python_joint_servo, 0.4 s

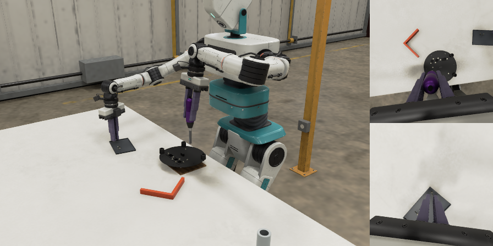R joints 53 36 -50 71 -123 95 90, 548 -308 29, 0 0 -100, -92 -40 1, 11. L joints 101 34 -87 125 -87 93 -87, 370 99 234, 17 1 -98, 4 -100 0, 33. Torso joints 356. Base. Camera 1081 1237 751, -48 -79 -38, -85 52 -2
right.servo_j([0.932, 0.624, -0.871, 1.235, -2.145, 1.651, 1.563])
right.gripper.move(0.011)
left.servo_j([1.760, 0.592, -1.513, 2.178, -1.523, 1.625, -1.511])
left.gripper.move(0.033)
torso.move(0.356)
base.move(0.000, 0.000, 0.000)

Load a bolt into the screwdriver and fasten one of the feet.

right.servo_j([0.915, 0.620, -0.873, 1.213, -2.148, 1.617, 1.549])
left.servo_j([1.762, 0.593, -1.512, 2.179, -1.521, 1.626, -1.511])
left.gripper.move(0.023)
